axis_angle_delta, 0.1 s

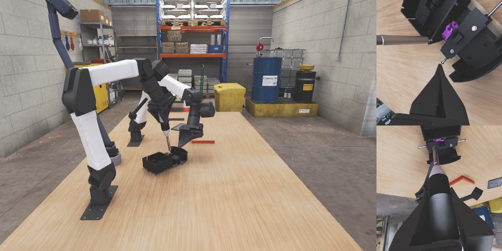R 261 -69 225, 35 42 -84, -76 65 0, 36. L 331 -13 92, -19 -56 -81, 27 76 -59, 0. Camera 368 -1014 498, 0 96 -30, 100 -1 -1

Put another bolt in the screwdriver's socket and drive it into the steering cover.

right rotation: -0.68 0.40 -0.61 0.1; gripper: 2.6
left position: 0.1 0.0 0.0; rotation: -0.49 -0.83 -0.26 0.3
